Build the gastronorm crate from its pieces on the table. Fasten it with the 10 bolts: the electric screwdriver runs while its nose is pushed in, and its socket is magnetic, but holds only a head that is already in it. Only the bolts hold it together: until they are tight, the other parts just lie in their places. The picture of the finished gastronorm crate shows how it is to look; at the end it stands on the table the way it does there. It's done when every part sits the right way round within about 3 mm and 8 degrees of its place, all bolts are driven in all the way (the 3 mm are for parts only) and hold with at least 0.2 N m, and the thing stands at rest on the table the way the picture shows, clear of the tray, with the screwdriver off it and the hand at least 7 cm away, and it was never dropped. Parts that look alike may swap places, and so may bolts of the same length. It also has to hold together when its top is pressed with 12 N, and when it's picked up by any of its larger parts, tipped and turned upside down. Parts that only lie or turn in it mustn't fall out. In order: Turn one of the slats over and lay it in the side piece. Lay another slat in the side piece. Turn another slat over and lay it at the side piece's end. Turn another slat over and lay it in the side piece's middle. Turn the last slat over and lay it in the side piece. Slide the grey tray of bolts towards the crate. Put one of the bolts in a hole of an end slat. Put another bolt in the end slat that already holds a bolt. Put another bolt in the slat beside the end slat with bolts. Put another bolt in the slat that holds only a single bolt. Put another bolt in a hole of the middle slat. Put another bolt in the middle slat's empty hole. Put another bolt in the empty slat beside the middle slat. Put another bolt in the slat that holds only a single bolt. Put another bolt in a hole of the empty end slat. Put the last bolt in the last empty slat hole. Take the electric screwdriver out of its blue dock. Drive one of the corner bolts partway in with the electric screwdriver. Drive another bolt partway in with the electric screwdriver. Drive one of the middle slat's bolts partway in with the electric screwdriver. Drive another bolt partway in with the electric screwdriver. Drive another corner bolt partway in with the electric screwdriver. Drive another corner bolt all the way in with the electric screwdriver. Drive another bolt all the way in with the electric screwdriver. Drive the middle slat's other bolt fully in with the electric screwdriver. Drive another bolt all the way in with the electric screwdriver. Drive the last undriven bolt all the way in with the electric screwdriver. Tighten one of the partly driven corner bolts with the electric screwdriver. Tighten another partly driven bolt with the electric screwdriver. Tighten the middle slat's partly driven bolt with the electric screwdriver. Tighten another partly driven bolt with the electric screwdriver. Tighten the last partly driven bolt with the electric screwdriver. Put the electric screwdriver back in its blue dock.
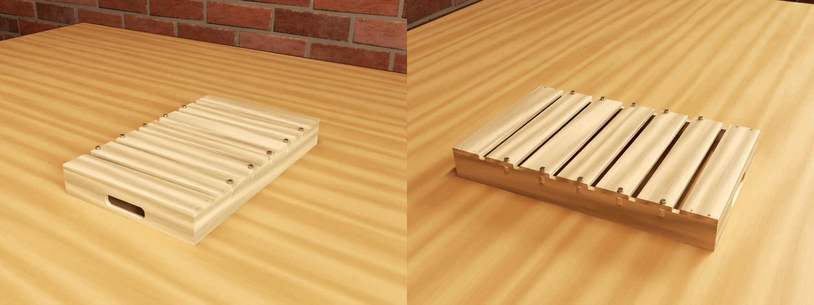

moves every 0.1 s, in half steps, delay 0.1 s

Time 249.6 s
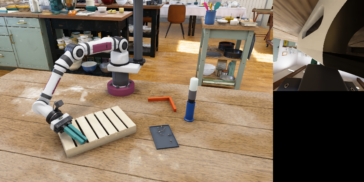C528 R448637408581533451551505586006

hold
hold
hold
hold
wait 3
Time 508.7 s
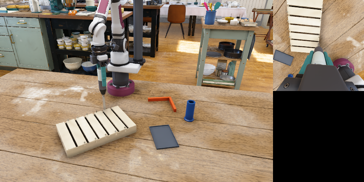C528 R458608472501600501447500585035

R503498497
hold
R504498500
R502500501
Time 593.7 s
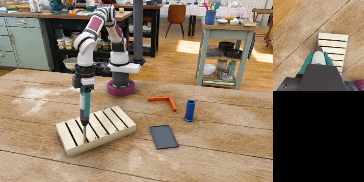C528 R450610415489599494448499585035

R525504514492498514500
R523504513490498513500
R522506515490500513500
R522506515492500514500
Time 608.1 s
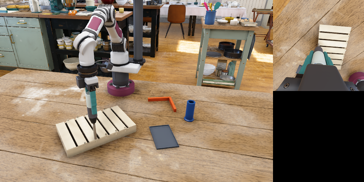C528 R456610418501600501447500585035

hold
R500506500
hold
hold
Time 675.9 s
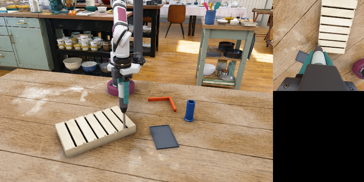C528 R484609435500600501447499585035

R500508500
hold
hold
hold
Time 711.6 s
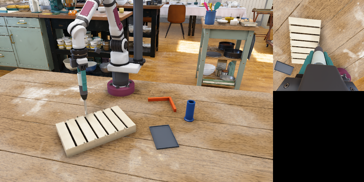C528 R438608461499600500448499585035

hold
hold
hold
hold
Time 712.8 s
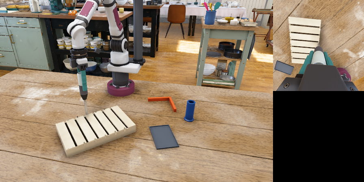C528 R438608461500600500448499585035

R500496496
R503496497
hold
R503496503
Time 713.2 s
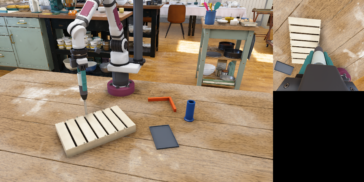C528 R438608461499600501448499585035

hold
R500498504
R498498506
R496498505
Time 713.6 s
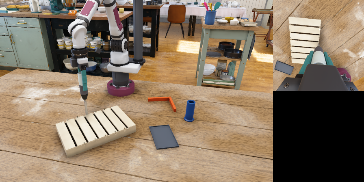C528 R438608461499600500447500585035

R496496500
R496496499
R496498499
R497498497
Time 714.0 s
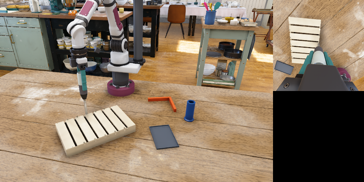C528 R438608462500600500448500585035

R501500496
R503502499
R504504500
R502506501
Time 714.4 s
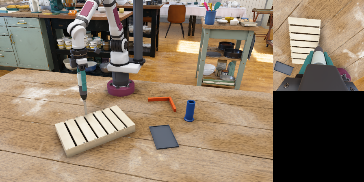C528 R438609461499600501448499585035

R502508501
hold
hold
hold
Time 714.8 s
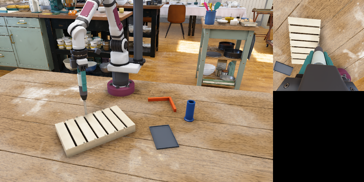C528 R438609461499600501447499585035

hold
hold
hold
hold
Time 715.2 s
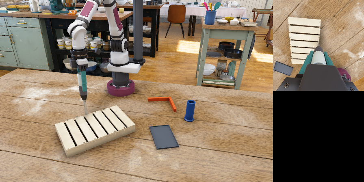C528 R438609461499600501447499585035

hold
hold
hold
R500506500
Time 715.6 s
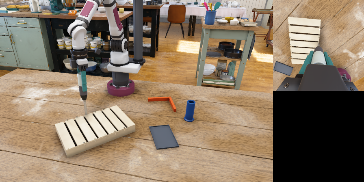C528 R438609461499600501447499585035

R500508500
hold
R502506501
hold
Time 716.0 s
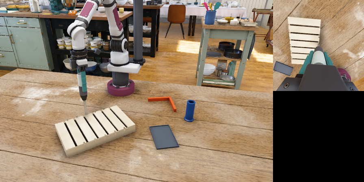C528 R438609461499600501447499585035

R503506499
hold
hold
hold
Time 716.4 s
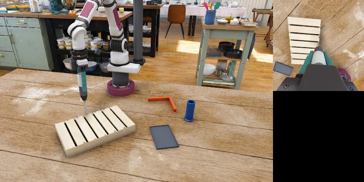C528 R438610461498600501448498585035

hold
R502506501
hold
hold
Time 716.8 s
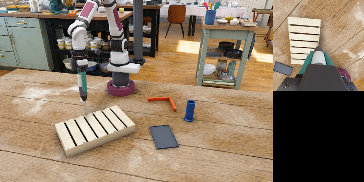C528 R438610461498600501448499585035

hold
hold
hold
hold
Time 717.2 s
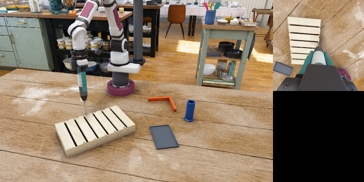C528 R438610461498600501448499585035

hold
R502506501
hold
hold
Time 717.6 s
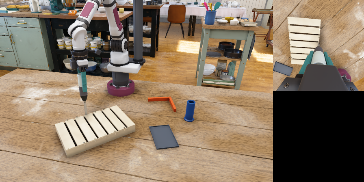C528 R438610461498600500448499585035

hold
R502506501
hold
hold
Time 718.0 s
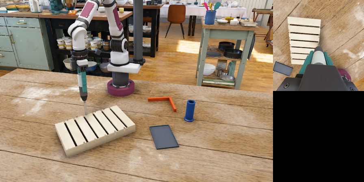C528 R438610461498600500447499585035

hold
hold
R502506501
hold
hold
R503500499
R503496499
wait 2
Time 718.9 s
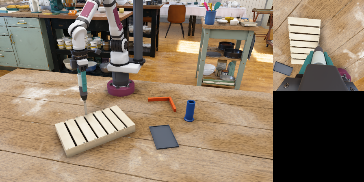C528 R438609461498600501447498585035

hold
hold
hold
hold
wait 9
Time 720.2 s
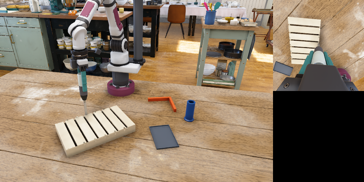C528 R438609461498600501448499585035

hold
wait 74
R498502499
R493502497500500496500
R488502493503500493500
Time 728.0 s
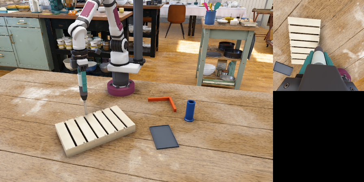C528 R438609461499600501447499585035

R483502489504500491500
R479504487507500488500
R477504487508500486500
R475504486508500486500
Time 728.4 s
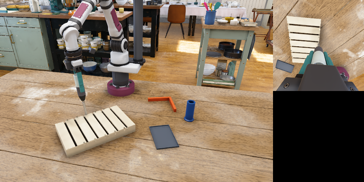C528 R435609460507600506447499585035

R475506486508500486500
R475506486508502486500
R475506486508502486500
R475506486508500486500
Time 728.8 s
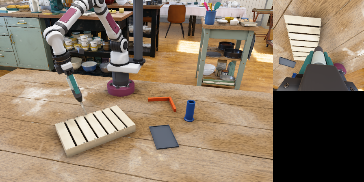C528 R431609457520597513447499585035

R475508486506500485500
R477508487506500485500
R478504489505502487500
R484498492504502491500
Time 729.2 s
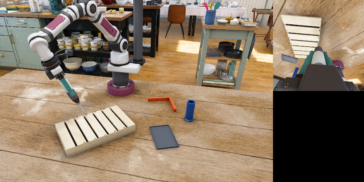C528 R426610455533592520447500585035

R493490495
R503480499498500506500
R507472503491500518500
R511470504482500529500
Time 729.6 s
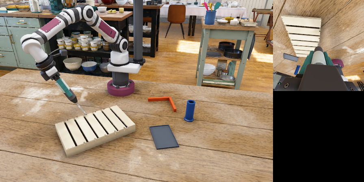C528 R424609454535591521448501585035

R513474505477498536500
R513482505476498538500
R512490507481500531500
R510496506487500523500
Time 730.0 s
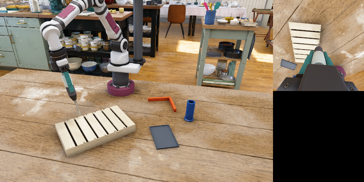C528 R427605455511599507447500585035

R507502505493500512500
R504506501498500506500
hold
R500502500
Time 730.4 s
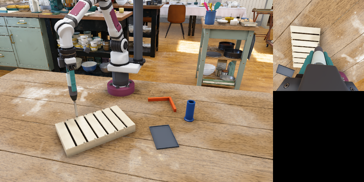C528 R428606455499600500447500585035

hold
hold
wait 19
R497500501
R497502503
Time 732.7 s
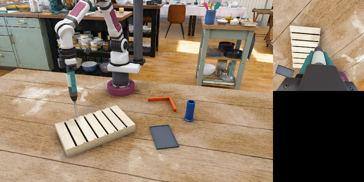C528 R428607455499600500447499585035

R499504504
R499504502
R500502500
R502502501
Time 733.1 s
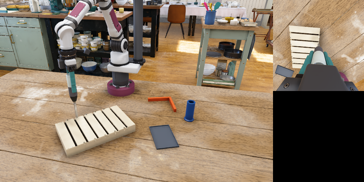C528 R428608456499600500447500585035

R500502500
R498502499
R496502499
hold
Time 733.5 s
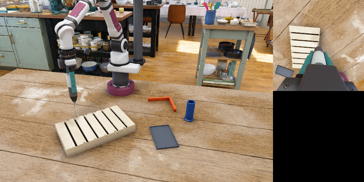C528 R428608456500600500447500585035

R499502497
R501502496
R503504499
R500506500
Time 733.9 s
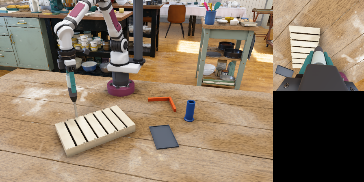C528 R428608456500600501447499585035

R499508502
R500510500
hold
R500504500
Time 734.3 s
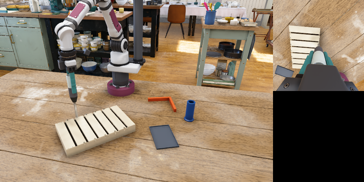C528 R428609456499600500447500585035

hold
hold
hold
hold
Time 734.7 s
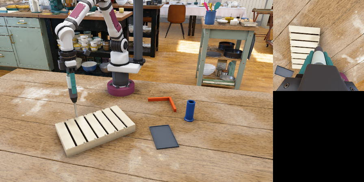C528 R428609456499600500447499585035

hold
hold
hold
hold
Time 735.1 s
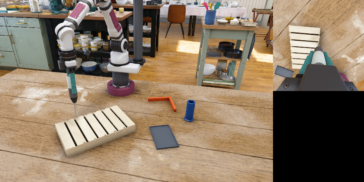C528 R428609456499600500447499585035

R500504500
R500506500
R500508500
hold
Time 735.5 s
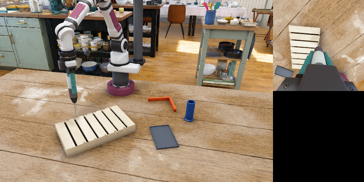C528 R428609456499600500447499585035

hold
hold
hold
hold
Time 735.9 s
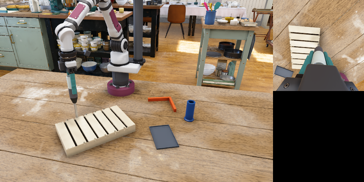C528 R428610456499600500447499585035

hold
hold
hold
R500506500
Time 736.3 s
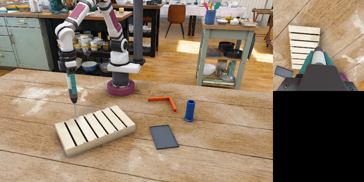C528 R428610456499600500447499585035

hold
hold
R500506500
hold
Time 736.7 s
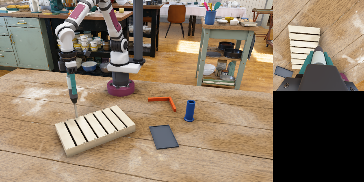C528 R428610456499600500447499585035

hold
hold
hold
hold
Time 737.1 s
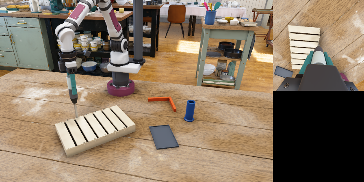C528 R428610456499600500447499585035

hold
hold
R499506502
hold
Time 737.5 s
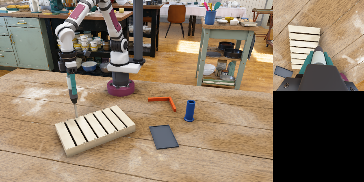C528 R428610456499600500447499585035

hold
hold
hold
R500506500
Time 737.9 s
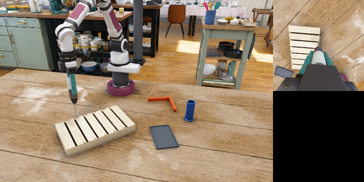C528 R428610456499600500447500585035

hold
hold
R500502500
R498496499
R498496499
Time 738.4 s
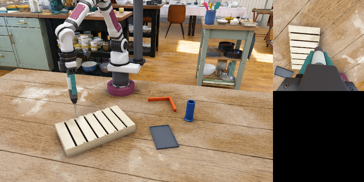C528 R428610456499600500447499585035

hold
R500500500
hold
hold
